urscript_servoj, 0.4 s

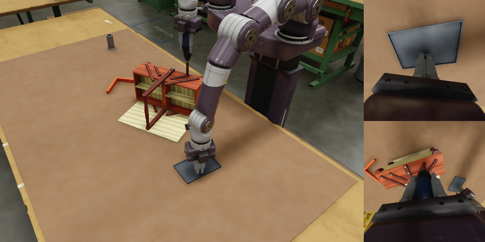R joints -20 6 27 127 0 20 0, 305 -101 300, 0 0 -100, -33 94 0, 34. L joints 4 80 12 69 0 20 62, 496 223 16, 0 0 -100, -92 40 0, 5. Torso joints 832. Base. Camera 944 729 802, -45 -62 -64, -80 59 0
servoj([-0.3443, 0.1069, 0.4773, 2.2088, 0.0014, 0.3436, 0.0021]) # right
rq_move(162) # right
servoj([0.0767, 1.3903, 0.2142, 1.1968, -0.0029, 0.3409, 1.0863]) # left
rq_move(242) # left
set_torso([0.832])
set_base([0.000, 0.000, 0.0000])

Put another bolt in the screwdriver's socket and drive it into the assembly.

servoj([-0.3443, 0.1144, 0.4829, 2.2064, 0.0033, 0.3354, 0.0004]) # right
rq_move(255) # right
servoj([0.0753, 1.3851, 0.2157, 1.2004, -0.0038, 0.3408, 1.0888]) # left
rq_move(235) # left
